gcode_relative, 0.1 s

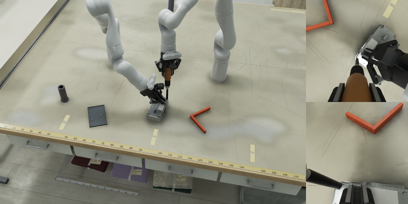R 386 37 70, -15 63 -76, 98 0 -19, 12. L 348 60 241, 1 1 -100, 47 -88 0, 36. Camera 1592 259 1328, -68 -15 -72, -21 98 -1

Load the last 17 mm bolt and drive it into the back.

T1 G91 G1 X0.0 Y0.0 Z0.0 A0.0 B0.0 C0.0 S12.0
T2 G91 G1 X0.0 Y0.0 Z0.0 A0.0 B0.0 C0.0 S0.5
